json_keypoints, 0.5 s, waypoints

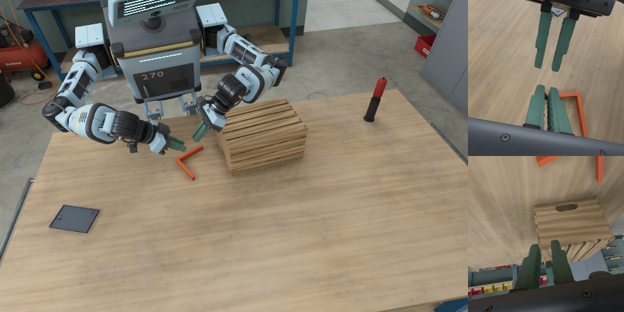R 579 -12 211, -8 70 -71, -99 -12 0, 16. L 569 46 225, 7 -67 -74, -100 -10 0, 6. Base. Camera 1342 -26 931, -66 17 -73, 30 95 -4
{"right": {"points": [588.3, -95.5, 297.0, 596.8, -9.9, 211.4, 561.2, -14.1, 211.2]}, "left": {"points": [560.8, 126.6, 314.0, 555.7, 45.0, 225.2, 581.8, 47.5, 225.3]}, "base": [0.0, 0.0, 0.000]}

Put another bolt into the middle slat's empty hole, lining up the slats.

{"right": {"points": [600.4, -189.4, 278.1, 594.1, -114.3, 183.2, 564.2, -129.3, 179.3]}, "left": {"points": [494.9, 166.4, 331.1, 488.4, 133.0, 215.6, 508.3, 134.8, 215.7]}}
